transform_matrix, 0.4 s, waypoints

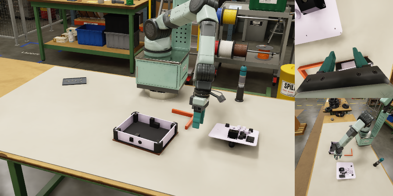R 448 305 108, 18 -2 -98, 98 -7 18, 56. Camera 1645 509 829, -84 -31 -45, -34 94 0
matrix: 0.074 0.981 0.178 0.448 0.997 -0.072 -0.018 0.305 -0.005 0.179 -0.984 0.108; gripper: 0.056

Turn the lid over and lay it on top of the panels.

matrix: 0.040 0.964 0.263 0.396 0.999 -0.039 -0.010 0.453 0.000 0.263 -0.965 0.104
